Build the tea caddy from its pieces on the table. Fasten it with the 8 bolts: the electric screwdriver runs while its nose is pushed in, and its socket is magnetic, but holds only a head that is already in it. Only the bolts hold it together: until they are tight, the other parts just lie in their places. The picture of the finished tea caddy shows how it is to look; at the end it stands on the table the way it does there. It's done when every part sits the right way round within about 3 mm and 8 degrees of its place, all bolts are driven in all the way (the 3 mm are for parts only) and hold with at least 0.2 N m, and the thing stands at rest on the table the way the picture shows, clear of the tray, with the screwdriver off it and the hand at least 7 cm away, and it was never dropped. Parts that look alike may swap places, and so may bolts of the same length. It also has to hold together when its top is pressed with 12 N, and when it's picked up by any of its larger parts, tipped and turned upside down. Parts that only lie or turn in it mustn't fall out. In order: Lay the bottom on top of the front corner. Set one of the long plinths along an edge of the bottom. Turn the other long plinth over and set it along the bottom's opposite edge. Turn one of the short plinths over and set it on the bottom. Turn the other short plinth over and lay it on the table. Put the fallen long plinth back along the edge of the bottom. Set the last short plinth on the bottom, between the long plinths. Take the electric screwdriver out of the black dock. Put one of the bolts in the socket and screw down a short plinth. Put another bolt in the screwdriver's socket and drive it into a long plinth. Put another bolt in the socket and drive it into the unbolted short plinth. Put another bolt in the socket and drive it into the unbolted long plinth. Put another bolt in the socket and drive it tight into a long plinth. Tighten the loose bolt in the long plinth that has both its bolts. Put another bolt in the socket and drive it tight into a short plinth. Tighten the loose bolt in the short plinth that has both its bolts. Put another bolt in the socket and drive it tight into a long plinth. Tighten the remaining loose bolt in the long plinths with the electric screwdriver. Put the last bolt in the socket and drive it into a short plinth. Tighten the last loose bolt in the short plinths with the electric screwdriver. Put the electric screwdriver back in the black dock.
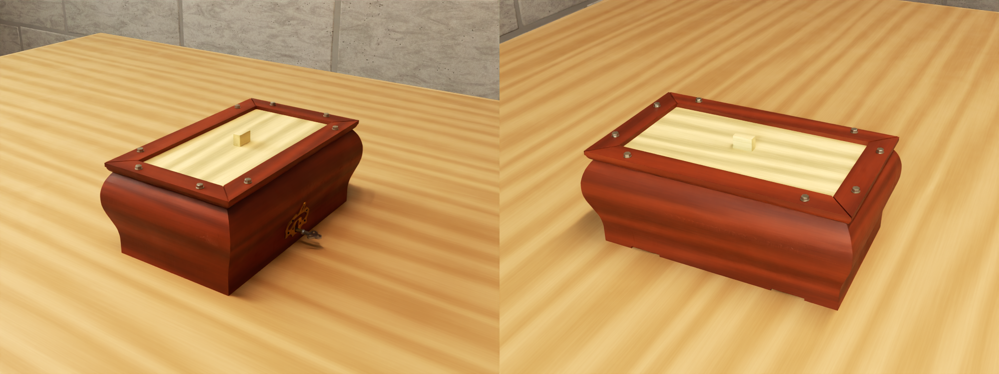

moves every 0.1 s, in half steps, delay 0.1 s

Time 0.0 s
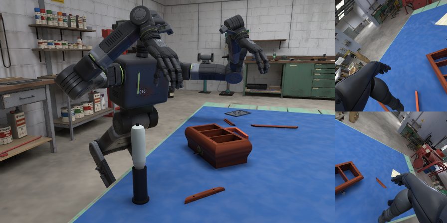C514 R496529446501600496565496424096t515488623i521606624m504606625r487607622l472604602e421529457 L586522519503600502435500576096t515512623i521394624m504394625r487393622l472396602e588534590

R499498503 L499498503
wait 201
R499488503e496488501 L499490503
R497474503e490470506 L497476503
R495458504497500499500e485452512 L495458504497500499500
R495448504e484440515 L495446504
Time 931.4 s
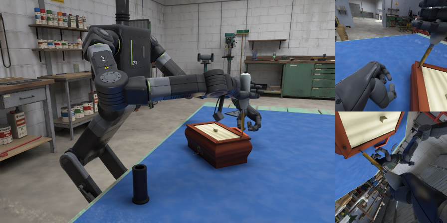C514 R581541464599509511487520597000t518566616i520579626m505543622r488560620l472586610e459532429 L578582491463577448419501559002t517466606i518441607m506456574r490460566l478461559e528555593

hold
hold
R500498504m501491495
hold
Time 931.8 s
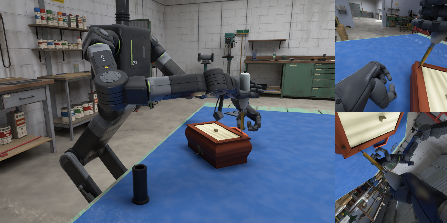C514 R581541464599509511487520597000t518566616i520579626m504543622r488560620l472586610e459531429 L578582491463577448419501559002t517466606i518441607m506456574r490460566l478461559e528555593

R497500503
Rm501492496
R497498503
hold
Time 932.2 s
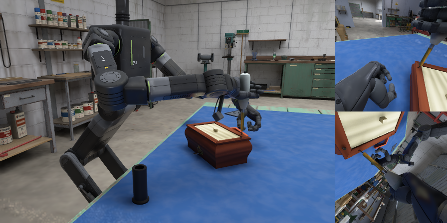C514 R580541464599509511487520597000t518566616i520579626m504543622r488560620l472586610e458532429 L578582491463577448419501559002t517466606i518441607m506456574r490460566l478461559e528555593

R497498503
R498498501m501491495
hold
R500498500
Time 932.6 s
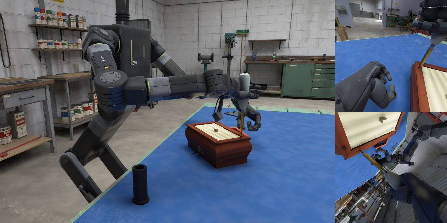C514 R580541464599510512487520597000t518566616i520579626m505543622r488560620l472586610e458532429 L578582491463577448419501559002t517466606i518441607m506456574r490460566l478461559e528555593

R501496502m501492496
R501496504
hold
R500496504
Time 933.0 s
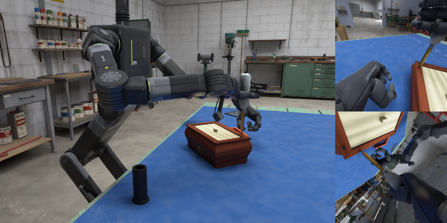C514 R581541464599510512487520597000t518566616i520579626m504543622r488560620l472586610e459531429 L578582491463577448419501559002t517466606i518441607m506456574r490460566l478461559e528555593

R498496505m501491495
R496496506
R495496504
Rm501492496
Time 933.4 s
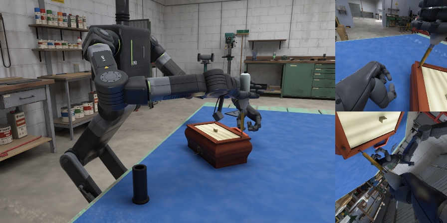C514 R580541464599510511487520597000t518566616i520579626m505543622r488560620l472586610e458531429 L578582491463577448419501559002t517466606i518441607m506456574r490460566l478461559e528555593

R496496500
R497496499
R500496500m501491495
R503496501
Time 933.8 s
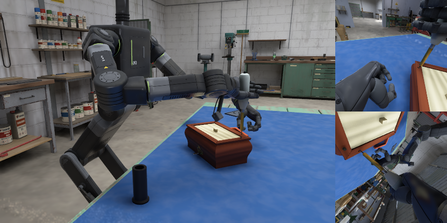C514 R580541464599510511487520597000t518566616i520579626m504543622r488560620l472586610e458532429 L578582491463577448419501559002t517466606i518441607m506456574r490460566l478461559e528555593

hold
R501498504m501492496
R502498506
hold
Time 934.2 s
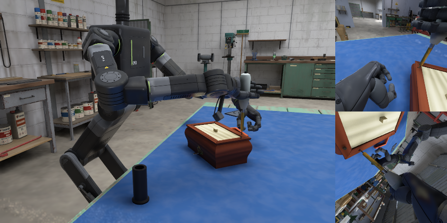C514 R581541464599510512487520597000t518566616i520579626m504543622r488560620l472586610e459532429 L578582491463577448419501559002t517466606i518441607m506456574r490460566l478461559e528555593

R497496503
Rm501491495
hold
hold
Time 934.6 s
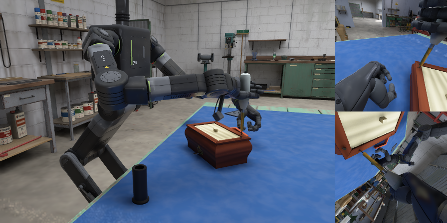C514 R581541464599510512487520597000t518566616i520579626m505543622r488560620l472586610e459531429 L578582491463577448419501559002t517466606i518441607m506456574r490460566l478461559e528555593

Rm501492496
hold
hold
Rm501491495
hold
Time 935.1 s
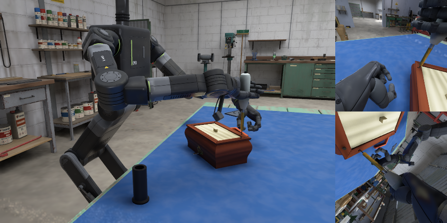C514 R581541464599510512487520597000t518566616i520579626m504543622r488560620l472586610e459531429 L578582491463577448419501559002t517466606i518441607m506456574r490460566l478461559e528555593

hold
Rm501492496
hold
hold
Rm501491495
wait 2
Rm501492496
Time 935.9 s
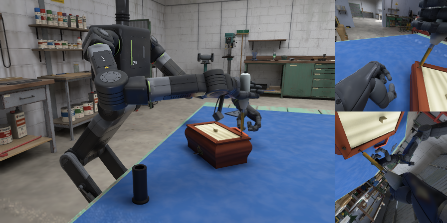C514 R581541464599510512487520597000t518566616i520579626m505543622r488560620l472586610e459531429 L578582491463577448419501559002t517466606i518441607m506456574r490460566l478461559e528555593

hold
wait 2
Rm501491495
hold
hold
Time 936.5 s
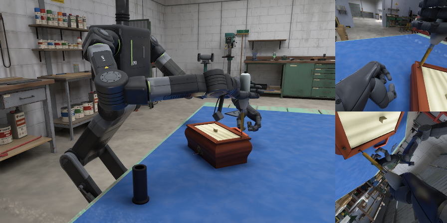C514 R581541464599510512487520597000t518566616i520579626m505543622r488560620l472586610e459531429 L578582491463577448419501559002t517466606i518441607m506456574r490460566l478461559e528555593

Rm501492496
hold
hold
Rm501491495
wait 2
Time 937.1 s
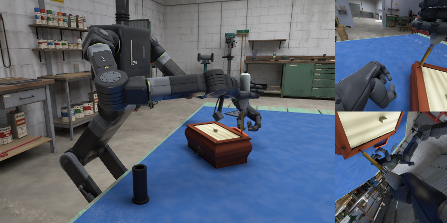C514 R581541464599510512487520597000t518566616i520579626m505543622r488560620l472586610e459531429 L578582491463577448419501559002t517466606i518441607m506456574r490460566l478461559e528555593

Rm501492496
hold
hold
Rm501491495
hold
hold
Rm501492496
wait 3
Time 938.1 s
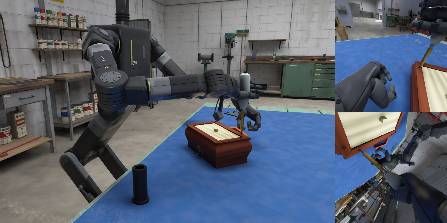C514 R581541464599510512487520597000t518566616i520579626m504543622r488560620l472586610e459531429 L578582491463577448419501559002t517466606i518441607m506456574r490460566l478461559e528555593

Rm501491495
hold
hold
Rm501492496
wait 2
Rm501491495
hold
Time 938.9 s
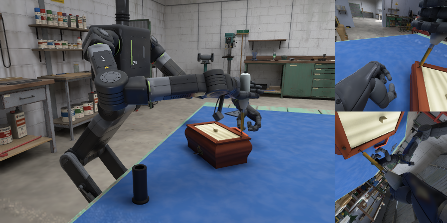C514 R581541464599510512487520597000t518566616i520579626m504543622r488560620l472586610e459531429 L578582491463577448419501559002t517466606i518441607m506456574r490460566l478461559e528555593

hold
Rm501492496
hold
hold
Rm501491495
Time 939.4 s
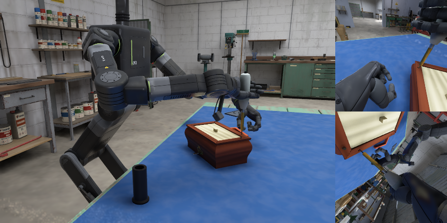C514 R581541464599510512487520597000t518566616i520579626m504543622r488560620l472586610e459532429 L578582491463577448419501559002t517466606i518441607m506456574r490460566l478461559e528555593

hold
hold
Rm501492496
hold
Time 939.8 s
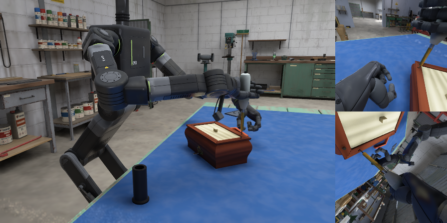C514 R581541464599510512487520597000t518566616i520579626m505543622r488560620l472586610e459532429 L578582491463577448419501559002t517466606i518441607m506456574r490460566l478461559e528555593

hold
Rm501491495
hold
hold
Rm501492496
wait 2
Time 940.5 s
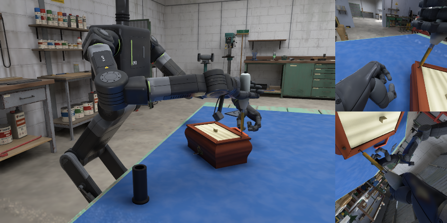C514 R581541464599510511487520597000t518566616i520579626m504543622r488560620l472586610e459532429 L578582491463577448419501559002t517466606i518441607m506456574r490460566l478461559e528555593

Rm501491495
hold
hold
Rm501492496
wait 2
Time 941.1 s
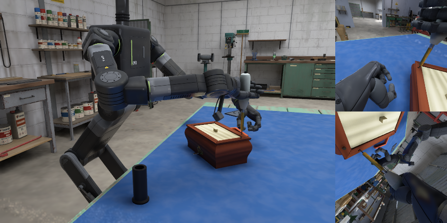C514 R581541464599510511487520597000t518566616i520579626m504543622r488560620l472586610e459532429 L578582491463577448419501559002t517466606i518441607m506456574r490460566l478461559e528555593

Rm501491495
hold
hold
Rm501492496
hold
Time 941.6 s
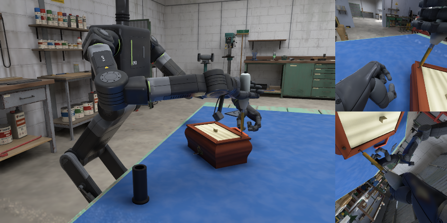C514 R581541464599510511487520597000t518566616i520579626m505543622r488560620l472586610e459532429 L578582491463577448419501559002t517466606i518441607m506456574r490460566l478461559e528555593

hold
hold
Rm501491495
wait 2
Rm501492496
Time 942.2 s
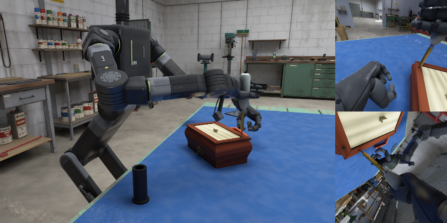C514 R581541464599510512487520597000t518566616i520579626m505543622r488560620l472586610e459532429 L578582491463577448419501559002t517466606i518441607m506456574r490460566l478461559e528555593

hold
hold
Rm501491495
hold
hold
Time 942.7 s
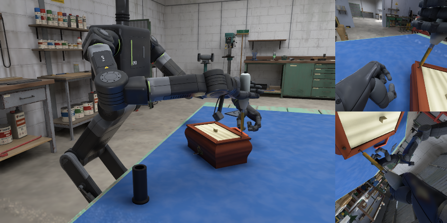C514 R581541464599510512487520597000t518566616i520579626m504543622r488560620l472586610e459532429 L578582491463577448419501559002t517466606i518441607m506456574r490460566l478461559e528555593

Rm501492496
hold
hold
Rm501491495
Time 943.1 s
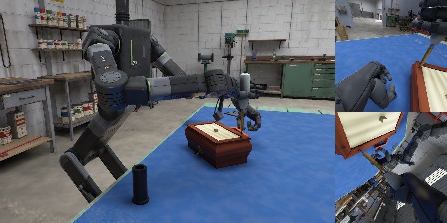C514 R581541464599510511487520597000t518566616i520579626m504543622r488560620l472586610e459532429 L578582491463577448419501559002t517466606i518441607m506456574r490460566l478461559e528555593

hold
hold
Rm501492496
hold
